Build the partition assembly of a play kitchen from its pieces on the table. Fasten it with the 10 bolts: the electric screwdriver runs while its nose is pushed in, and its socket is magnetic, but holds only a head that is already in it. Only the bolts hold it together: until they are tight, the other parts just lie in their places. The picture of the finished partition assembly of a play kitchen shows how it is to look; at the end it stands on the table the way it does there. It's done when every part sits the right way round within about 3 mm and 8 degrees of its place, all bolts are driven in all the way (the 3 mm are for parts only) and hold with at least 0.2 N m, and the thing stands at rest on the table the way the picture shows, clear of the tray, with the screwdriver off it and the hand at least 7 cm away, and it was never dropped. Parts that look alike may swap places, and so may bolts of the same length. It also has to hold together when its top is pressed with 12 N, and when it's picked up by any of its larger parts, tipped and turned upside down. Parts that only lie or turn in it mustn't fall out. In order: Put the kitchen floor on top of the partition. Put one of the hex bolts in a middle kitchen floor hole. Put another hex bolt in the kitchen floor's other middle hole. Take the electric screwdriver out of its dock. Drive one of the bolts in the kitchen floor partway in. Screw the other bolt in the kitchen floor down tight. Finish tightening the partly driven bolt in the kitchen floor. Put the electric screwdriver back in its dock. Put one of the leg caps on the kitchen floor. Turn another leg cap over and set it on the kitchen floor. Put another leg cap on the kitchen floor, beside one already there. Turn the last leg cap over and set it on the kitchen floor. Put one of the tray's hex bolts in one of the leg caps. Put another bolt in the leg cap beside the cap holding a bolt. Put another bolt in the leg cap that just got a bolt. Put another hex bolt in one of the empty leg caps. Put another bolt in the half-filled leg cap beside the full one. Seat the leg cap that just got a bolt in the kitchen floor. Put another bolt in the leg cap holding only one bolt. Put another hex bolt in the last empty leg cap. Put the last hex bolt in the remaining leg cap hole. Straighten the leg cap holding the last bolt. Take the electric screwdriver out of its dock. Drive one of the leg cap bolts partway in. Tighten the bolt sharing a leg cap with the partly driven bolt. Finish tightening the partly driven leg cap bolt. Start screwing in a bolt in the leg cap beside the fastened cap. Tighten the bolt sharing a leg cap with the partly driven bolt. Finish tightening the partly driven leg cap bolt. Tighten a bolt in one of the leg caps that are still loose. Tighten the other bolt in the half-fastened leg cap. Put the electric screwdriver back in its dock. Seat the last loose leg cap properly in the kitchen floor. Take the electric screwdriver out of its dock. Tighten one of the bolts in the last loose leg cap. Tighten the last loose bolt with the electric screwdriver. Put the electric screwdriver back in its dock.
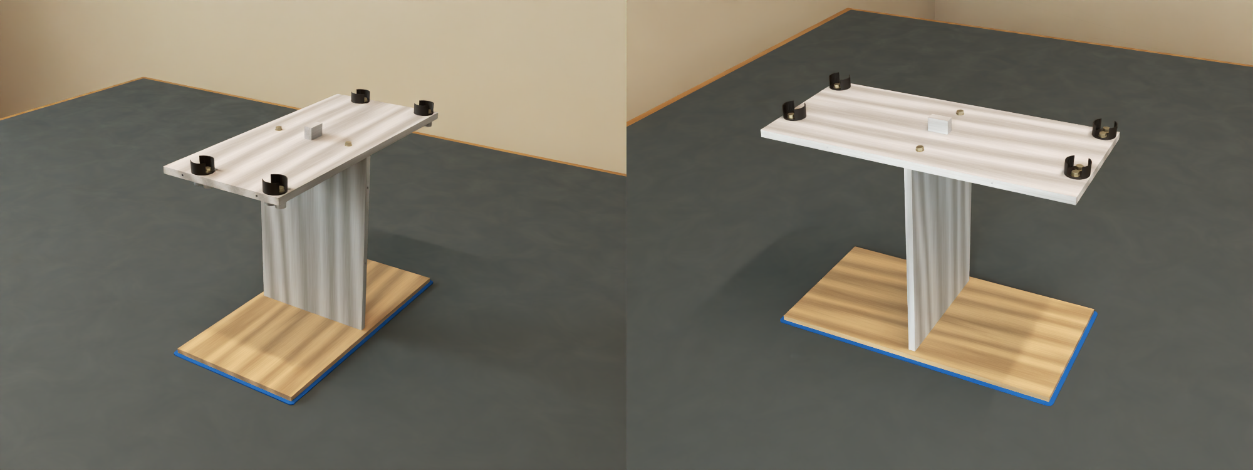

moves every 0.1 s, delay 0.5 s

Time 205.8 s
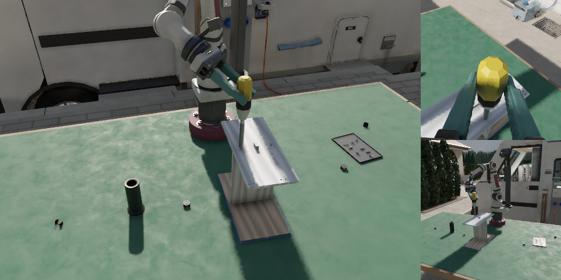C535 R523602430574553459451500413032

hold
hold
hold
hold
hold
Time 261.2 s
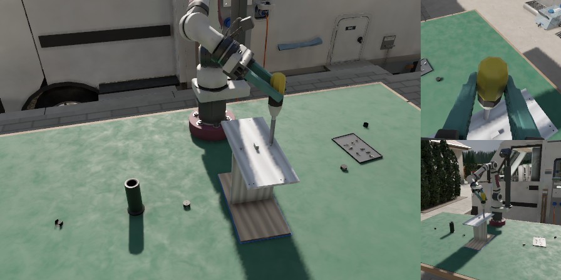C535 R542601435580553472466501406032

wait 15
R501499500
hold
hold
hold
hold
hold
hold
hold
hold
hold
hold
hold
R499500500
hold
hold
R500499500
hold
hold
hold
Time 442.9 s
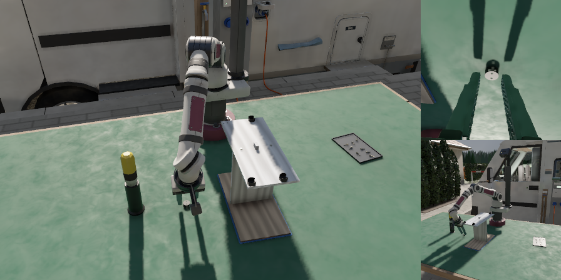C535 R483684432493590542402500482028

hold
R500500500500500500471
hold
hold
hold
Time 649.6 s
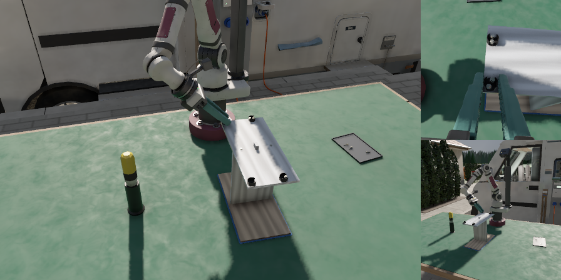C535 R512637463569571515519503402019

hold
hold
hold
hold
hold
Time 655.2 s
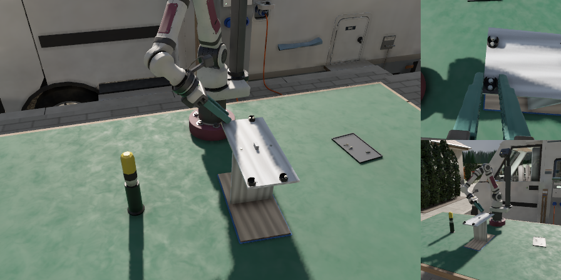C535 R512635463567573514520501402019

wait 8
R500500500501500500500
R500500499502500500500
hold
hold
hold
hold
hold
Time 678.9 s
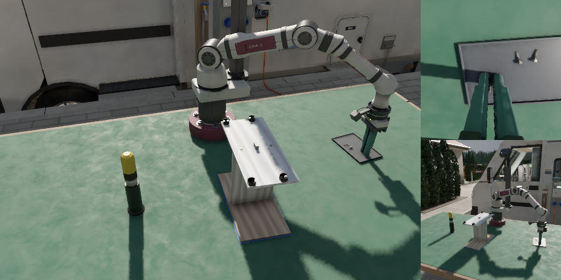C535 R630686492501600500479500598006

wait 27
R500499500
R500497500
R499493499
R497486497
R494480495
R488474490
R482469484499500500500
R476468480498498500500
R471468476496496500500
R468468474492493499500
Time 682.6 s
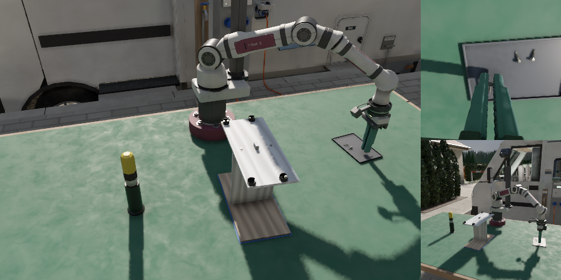C535 R629682491501600500479500598006

R466469472488490497500
R466471471485487497500
R465473470483484498500
R465475469482483500500
R464476469481482501500
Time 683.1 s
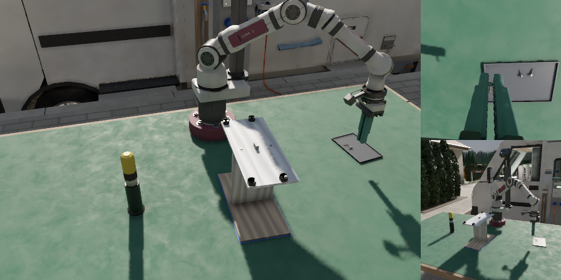C535 R618666481504600495475505597006

R463477468481482504500
R462478468481482507500
R462480466481483510500
R462482465482485513500
R461483464483488517500
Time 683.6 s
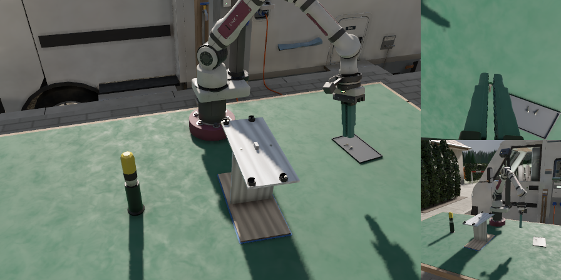C535 R597650463516593467448536578006

R461484463484491520500
R461484460484496523500
R461484459484501525500
R462484459484506526500
R462484459484510526500
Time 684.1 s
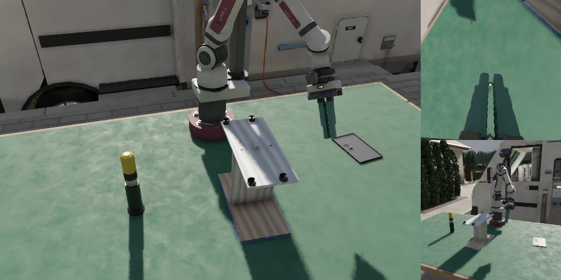C535 R579640447514583445424544547006

R464485459484515526500
R467486461483519525500
R471488466483521522500
R476493472483520519500
R483501480486517514500
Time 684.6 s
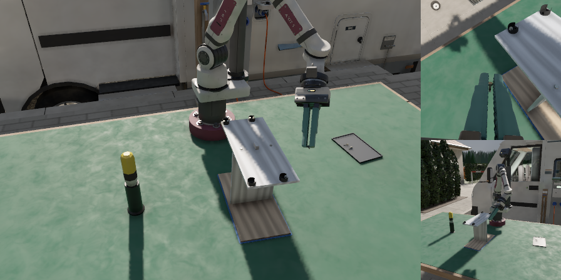C535 R558632425482565426409519538006

R490507487489513510500
R495511493493508506500
R497512497496504503500
R499510499
R499508500
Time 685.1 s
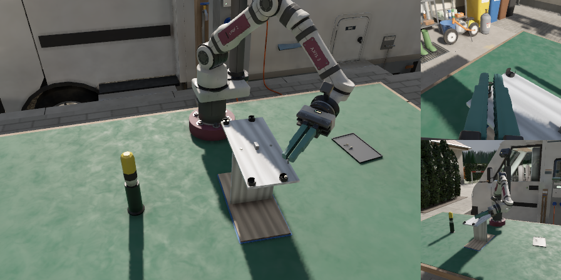C535 R542627407437529428425500566006

R500506500
R500503499
R500501500
hold
R500500500
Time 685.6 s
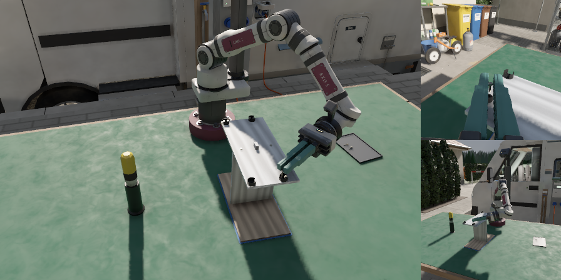C535 R539632404428517433432500573006

hold
hold
hold
hold
hold
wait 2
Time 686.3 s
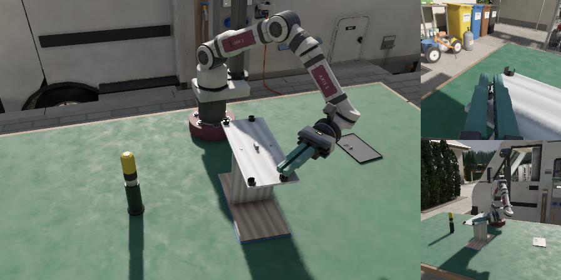C535 R539633404428517433432500573006

hold
hold
hold
hold
hold
R500501500
R499501499
R499501499
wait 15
R500502500
R500503500
hold
hold
hold
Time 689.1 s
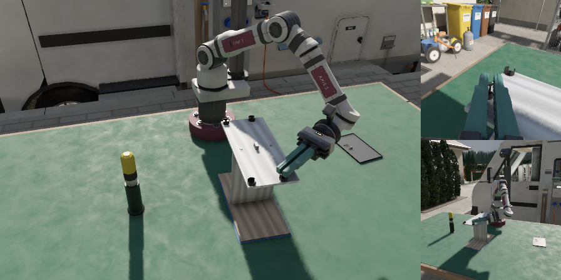C535 R539633404428517433432500573006

hold
hold
hold
hold
hold
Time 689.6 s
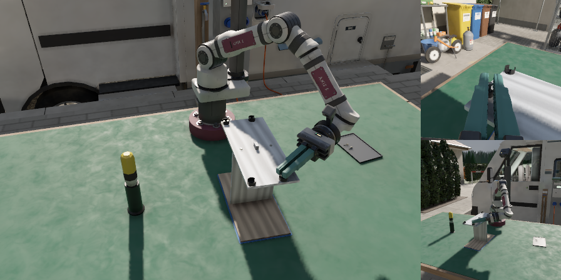C535 R539634404428517433432500573006

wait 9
R500500500500500500514
R500500500500500500504
hold
hold
hold
hold
hold
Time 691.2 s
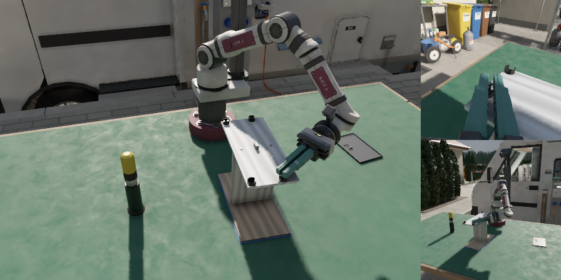C535 R539634404428517433432500573010

hold
hold
hold
hold
hold
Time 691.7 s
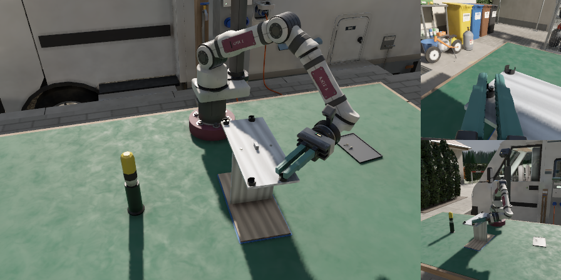C535 R539634404428517433432500573010

hold
hold
hold
hold
hold
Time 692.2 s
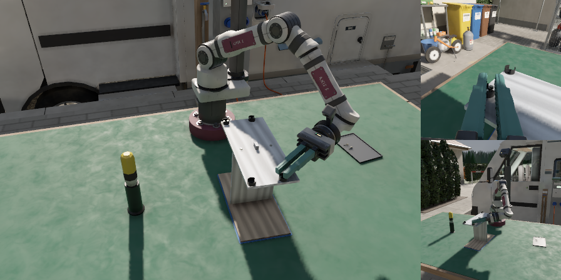C535 R539634404428517433432500573010

hold
hold
hold
hold
hold
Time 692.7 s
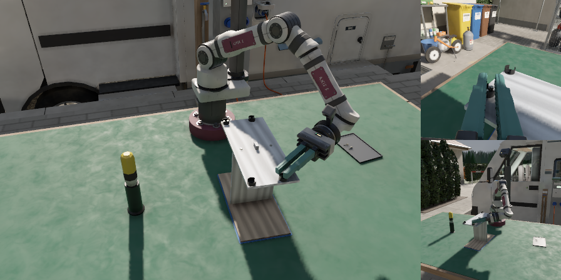C535 R539634404428517433432500573010

hold
hold
hold
hold
hold
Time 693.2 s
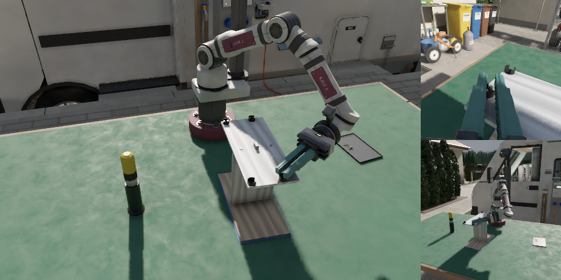C535 R539634404428517433432500573010

hold
hold
hold
hold
hold
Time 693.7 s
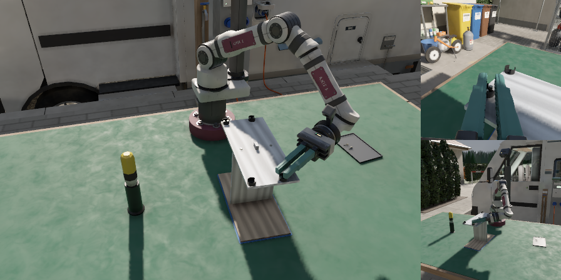C535 R539634404428517433432500573010

hold
hold
hold
hold
hold
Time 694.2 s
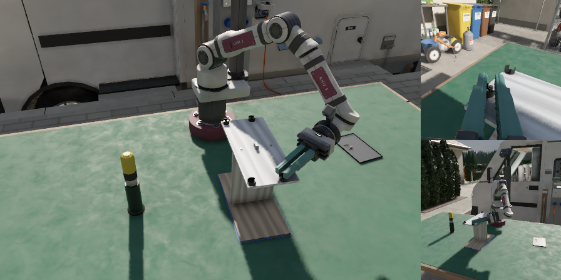C535 R539634404428517433432500573010

hold
hold
hold
hold
hold
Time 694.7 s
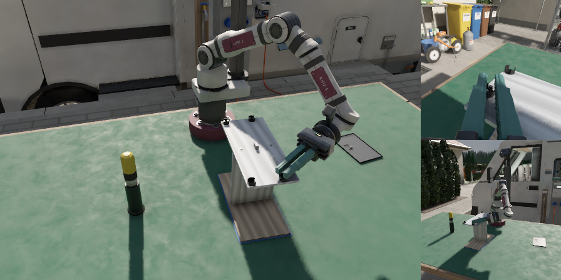C535 R539634404428517433432500573010

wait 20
R500499500
R501496500
R502493501499501499500
R503490503499501498504
R505489505497503494500
R507489507494507489500
R510492512491511483500
R513496517488514478500
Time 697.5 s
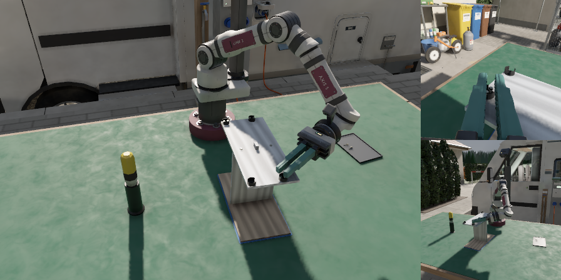C535 R540632404427517433432501574010

R516500521485517476500
R519504524484519475500
R522508528484520475500
R524511531484521475503
R526512534484523477500
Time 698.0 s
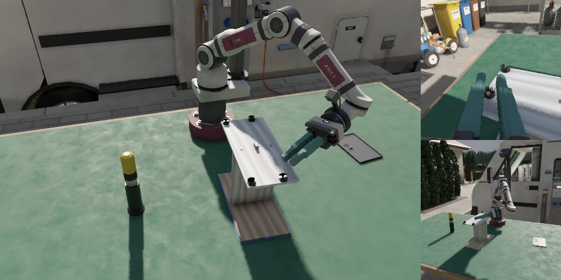C535 R543628409424526440444522580014

R528514536484524478500
R529516538484524478494
R530516539484525479500
R531516538484526480500
R533517538484527481500
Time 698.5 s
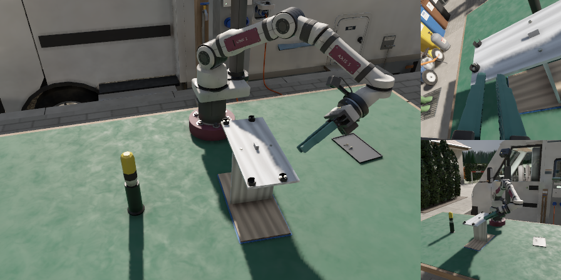C535 R557632425423549459500564577017

R535518540485528482500
R535518542486528482500
R534519542486529483500
R533519541486530484500
R534519540487530484500
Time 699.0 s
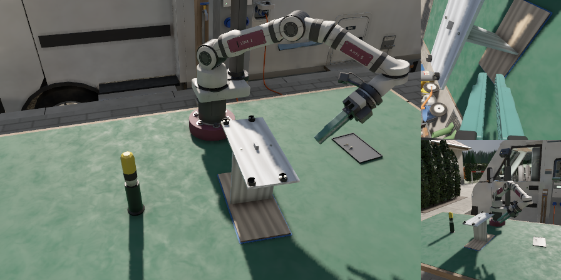C535 R572640444429566475551573546011

R535520540488530484500
R534521538488531484500
R533521535489532484500
R533520533490532484500
R532521532491532484500
